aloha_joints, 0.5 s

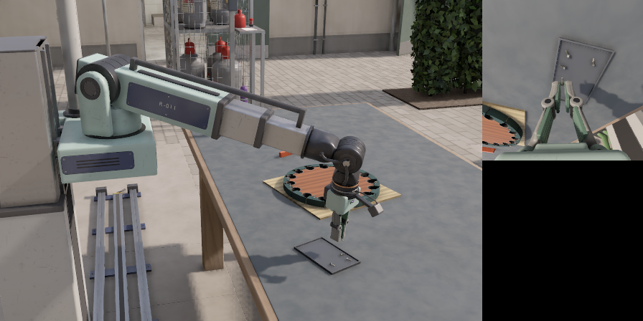R joints 30 77 84 84 7 -81 25, 582 -274 62, 0 14 -99, -83 -56 -8, 6. Torso joints 695. Base. Camera 83 -1375 728, 21 91 -37, 97 -22 -1
[0.523, 1.349, 0.084, 0.084, 0.127, -1.421, 0.429, 0.06, 0.695, 0.000, 0.000, 0.000]

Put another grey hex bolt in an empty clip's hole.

[0.485, 1.359, 0.118, 0.118, 0.600, -1.715, 0.728, 0.00, 0.695, 0.000, 0.000, 0.000]
